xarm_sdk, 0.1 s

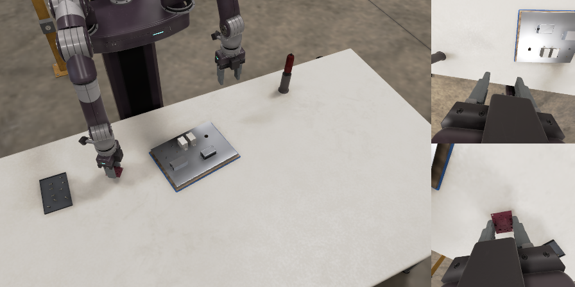R 467 -243 47, 0 -1 -100, 83 -56 1, 40. L 392 249 247, 0 0 -100, -1 -100 0, 56. Base. Camera 1300 -242 1193, -55 27 -79, 42 91 2
right.set_servo_cartesian([467.1, -242.9, 46.8, 179.6, 0.2, 56.1])
right.set_gripper_position(359)
left.set_servo_cartesian([392.0, 248.8, 246.6, -179.9, 0.2, -0.5])
left.set_gripper_position(507)
base.move(0.0, 0.0, 0.0)

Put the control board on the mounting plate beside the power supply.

right.set_servo_cartesian([464.8, -215.6, 63.0, 180.1, 0.3, 39.1])
right.set_gripper_position(268)
left.set_servo_cartesian([392.0, 249.3, 246.9, -179.9, 0.1, -0.5])
base.move(-0.1, 0.0, 0.0)
